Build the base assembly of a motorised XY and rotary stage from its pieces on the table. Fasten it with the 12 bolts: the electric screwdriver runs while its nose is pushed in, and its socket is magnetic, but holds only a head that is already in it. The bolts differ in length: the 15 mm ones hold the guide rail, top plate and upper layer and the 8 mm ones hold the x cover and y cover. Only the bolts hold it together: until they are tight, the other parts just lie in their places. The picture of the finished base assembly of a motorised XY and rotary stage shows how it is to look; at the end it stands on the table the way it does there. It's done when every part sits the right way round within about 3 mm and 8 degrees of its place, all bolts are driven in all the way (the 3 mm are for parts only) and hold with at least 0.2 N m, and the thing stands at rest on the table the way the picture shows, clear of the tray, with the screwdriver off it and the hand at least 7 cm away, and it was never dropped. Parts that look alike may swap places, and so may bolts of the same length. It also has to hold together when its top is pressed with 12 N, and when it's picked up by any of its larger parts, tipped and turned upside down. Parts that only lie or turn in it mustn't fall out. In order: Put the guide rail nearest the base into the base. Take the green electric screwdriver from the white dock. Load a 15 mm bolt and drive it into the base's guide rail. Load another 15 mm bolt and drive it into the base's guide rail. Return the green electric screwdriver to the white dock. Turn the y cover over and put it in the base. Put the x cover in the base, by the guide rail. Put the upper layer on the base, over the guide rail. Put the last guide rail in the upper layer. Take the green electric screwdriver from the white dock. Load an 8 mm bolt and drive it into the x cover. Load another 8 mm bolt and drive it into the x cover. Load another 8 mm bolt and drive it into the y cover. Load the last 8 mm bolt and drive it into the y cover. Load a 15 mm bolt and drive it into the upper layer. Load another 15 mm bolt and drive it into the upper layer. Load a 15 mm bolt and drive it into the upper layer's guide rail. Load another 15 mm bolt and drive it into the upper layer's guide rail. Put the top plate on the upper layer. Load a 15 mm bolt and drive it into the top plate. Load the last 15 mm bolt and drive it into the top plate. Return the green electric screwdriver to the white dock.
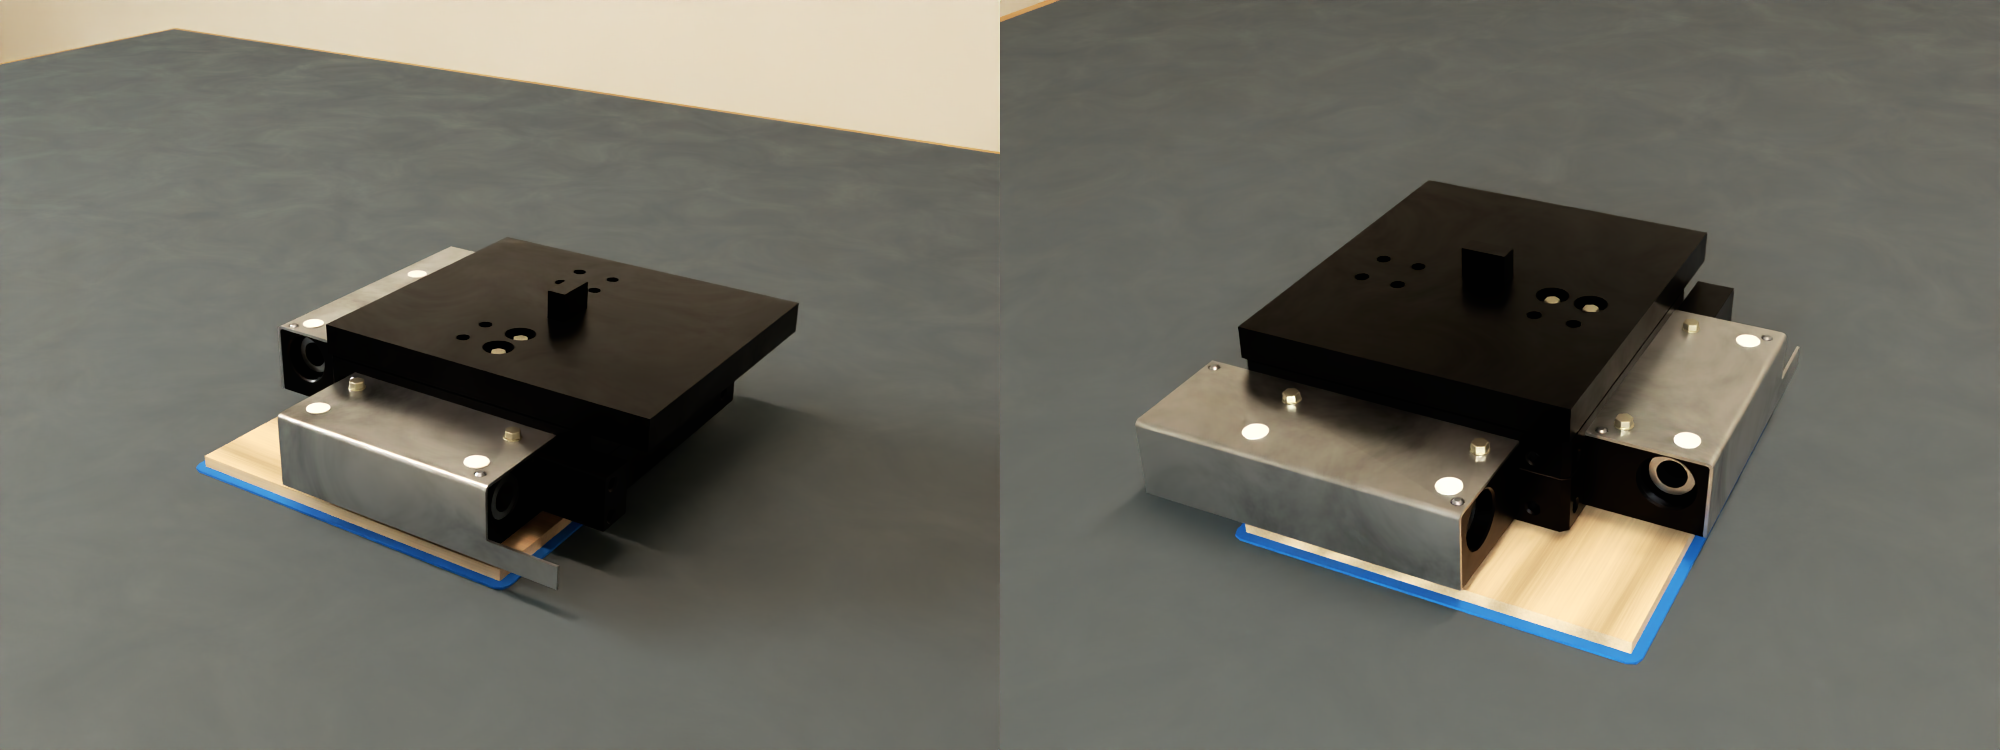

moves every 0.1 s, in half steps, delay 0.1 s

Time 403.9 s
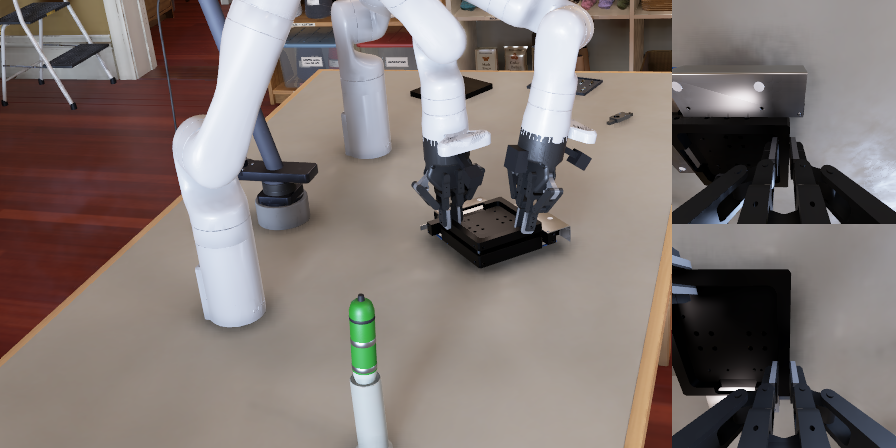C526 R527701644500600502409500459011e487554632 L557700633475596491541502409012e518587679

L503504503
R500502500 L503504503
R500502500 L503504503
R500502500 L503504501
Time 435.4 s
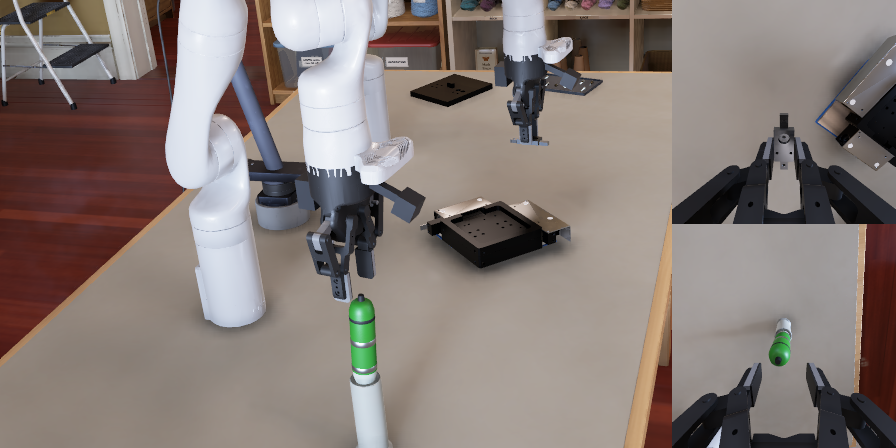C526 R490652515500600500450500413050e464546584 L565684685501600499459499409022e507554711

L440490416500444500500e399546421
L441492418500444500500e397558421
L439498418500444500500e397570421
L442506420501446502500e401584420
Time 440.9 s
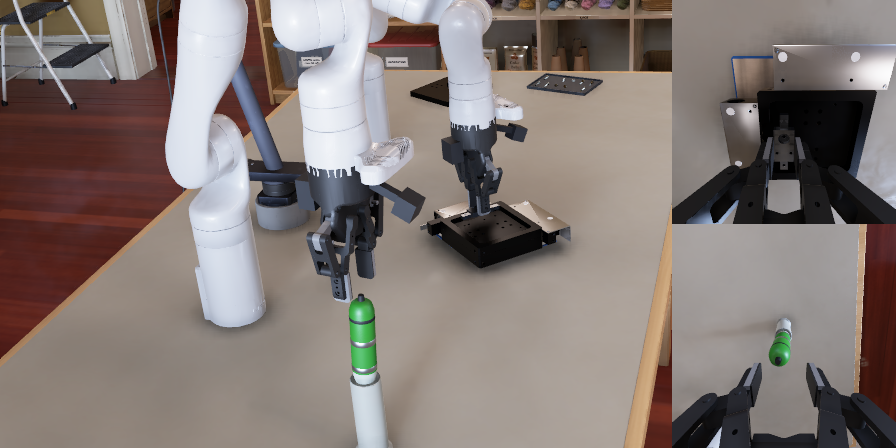C526 R490652515500600500450500413050e464546584 L540698651501600499541499409022e472586679

L500506500
hold
hold
hold
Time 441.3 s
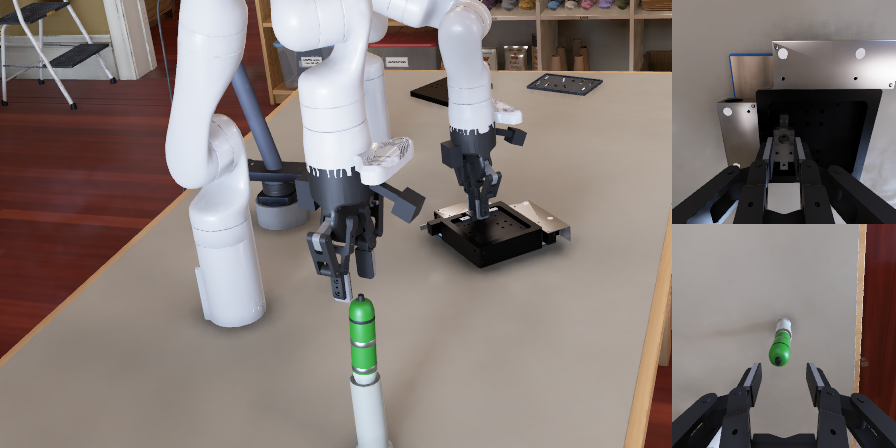C526 R490652515500600500450500413050e464546584 L539700651501600499541499409022e472587678

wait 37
L500502500
L500504500
L500506500500498500500
hold
L500502500
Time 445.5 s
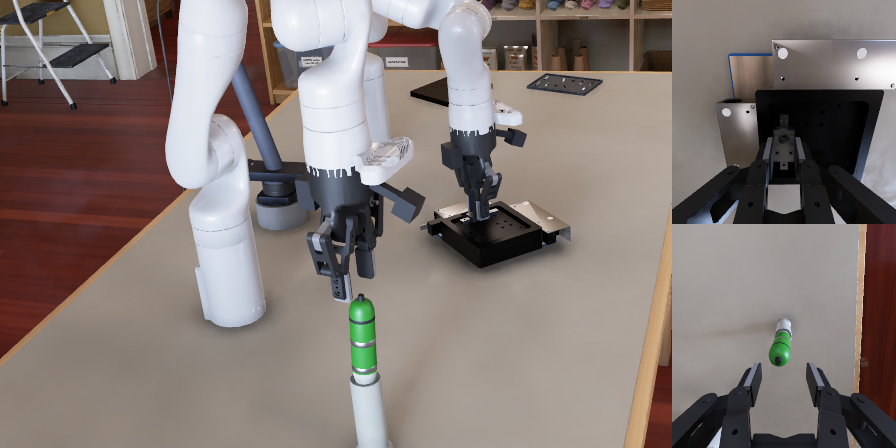C526 R490652515500600500450500413050e464546584 L539701651501600499541499409022e472588678

L500502500
L500504500
L500504500
L500504500
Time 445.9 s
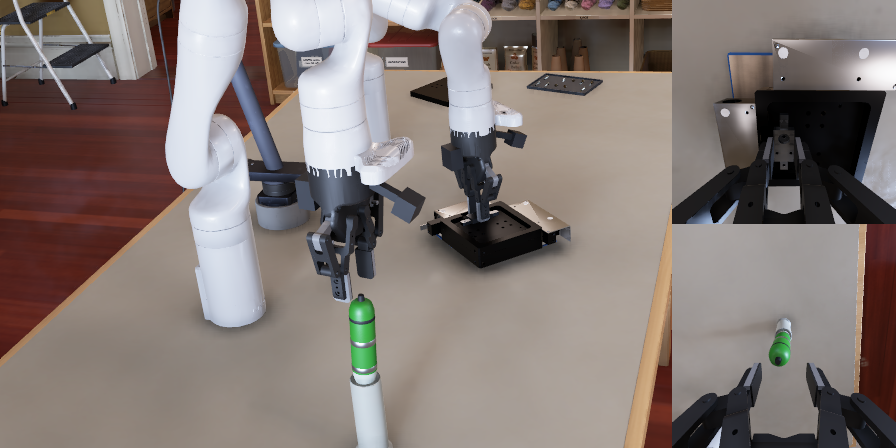C526 R490652515500600500450500413050e464546584 L539701651501600499542499409022e472588678

hold
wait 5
L500502500
L500504500
hold
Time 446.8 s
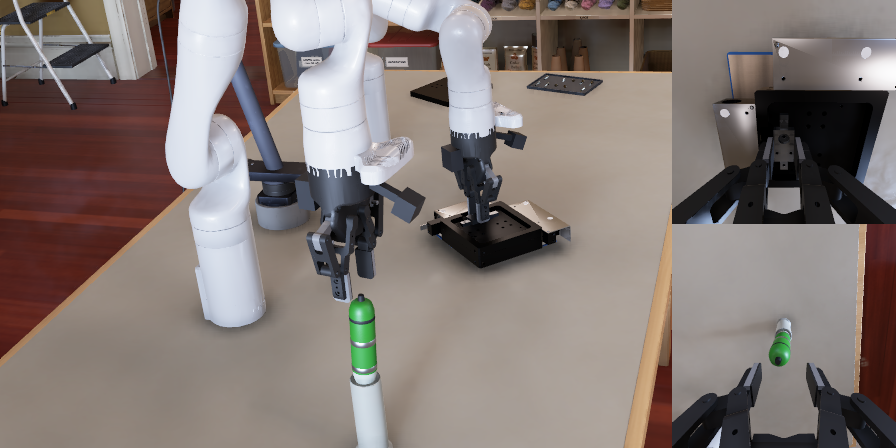C526 R490652515500600500450500413050e464546584 L539702651501600499541499409022e472588678

L500504500
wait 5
Le519474512
hold
hold
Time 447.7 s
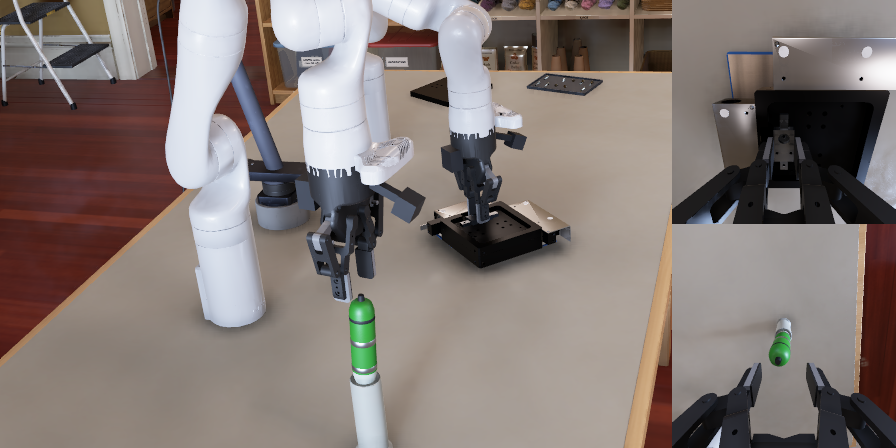C526 R490652515500600500450500413050e464546584 L539702651501600499541499409022e475585679

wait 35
L500504500500500500515
L500504500500500500506
hold
hold
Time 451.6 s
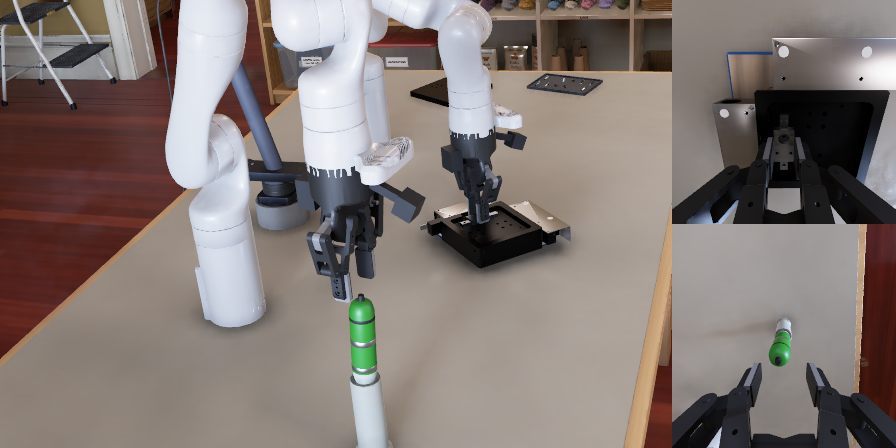C526 R490652515500600500450500413050e464546584 L539702651501600500541499409027e475585679

hold
L500500500
hold
hold
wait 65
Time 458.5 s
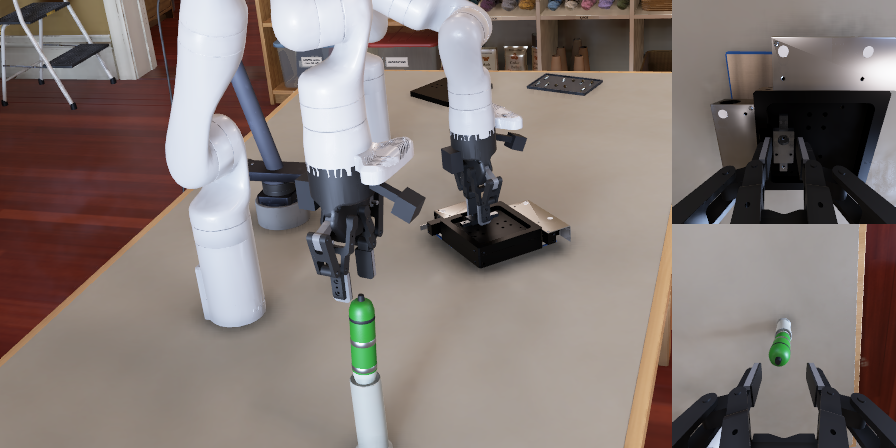C526 R490652515500600500450500413050e464546584 L539702651501600499541499409028e475585679

hold
hold
hold
hold
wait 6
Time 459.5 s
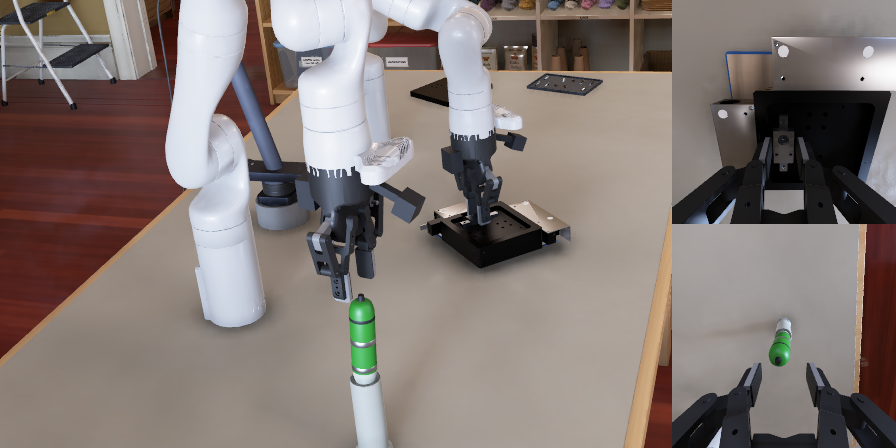C526 R490652515500600500450500413050e464546584 L539702651501600499541499409028e475585679

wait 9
L500498500
L500494500
L500484500
L503472501
L507462502500502500500
L514458508500506500500
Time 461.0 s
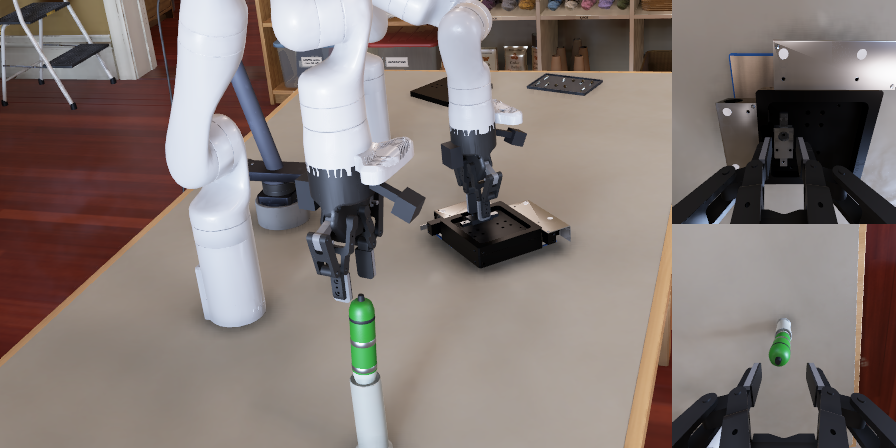C526 R490652515500600500450500413050e464546584 L540698651501600499541499409028e475582681

L534462521500514500500
L558468534502522499482e542478510
L577478546502528499500
L585484549502534499500
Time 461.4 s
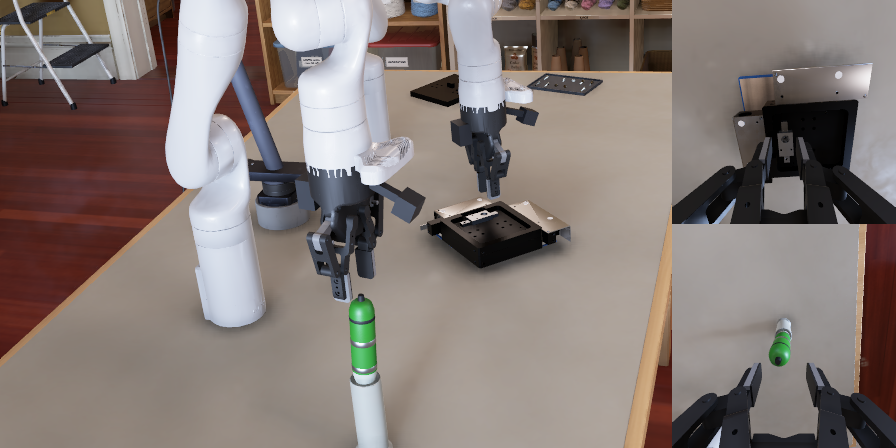C526 R490652515500600500450500413050e464546584 L547691655502600499533499405028e480578684

L595488554502536499500
L594488550503538501500e580490508
L595488552502536499500
L592490557502536499500
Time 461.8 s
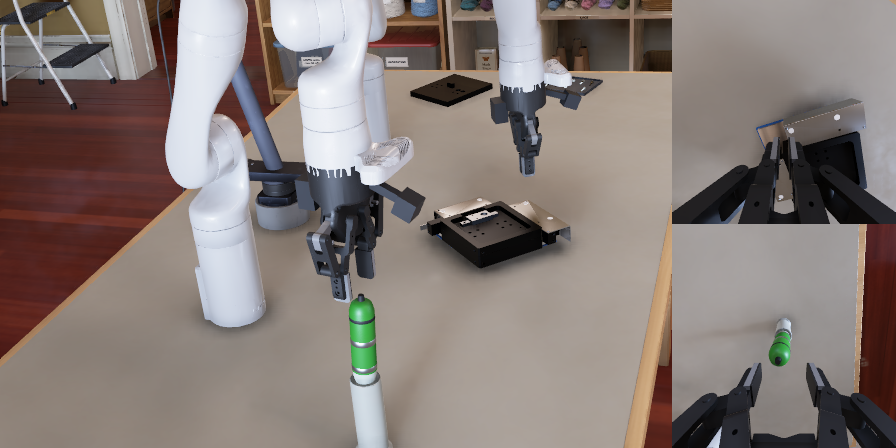C526 R490652515500600500450500413050e464546584 L565688665502600500507500400010e496574686

L586494563502536499500
L576496570502536499500
L563502581502536499500e570474544
L555502595504536500500e575458568
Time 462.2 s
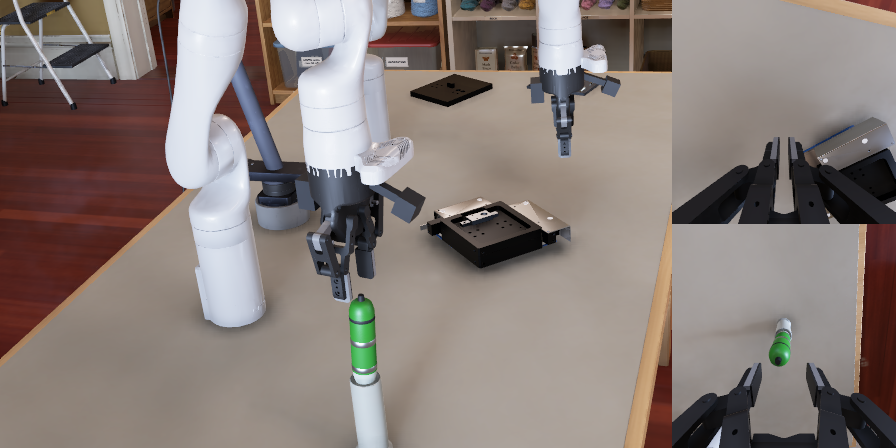C526 R490652515500600500450500413050e464546584 L583687678502600501481502402010e512572690

L548504604504538500500e576450589
L544502603502538499500e572450599
L542502604502538499500e566458601
L541502602502538499500e564466602
